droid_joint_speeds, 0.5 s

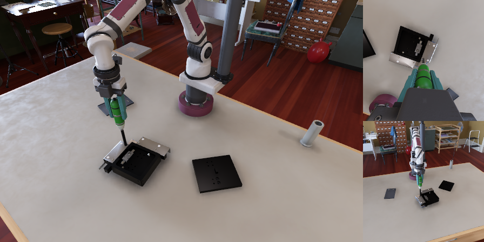R joints 6 24 95 -21 72 -51, 405 -45 200, 0 -1 -100, 43 -90 1, 31. Camera 693 424 652, -59 -43 -68, -60 80 1

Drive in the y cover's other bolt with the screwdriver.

[0.00, 0.00, 0.01, 0.01, -0.02, 0.01, 1.00]
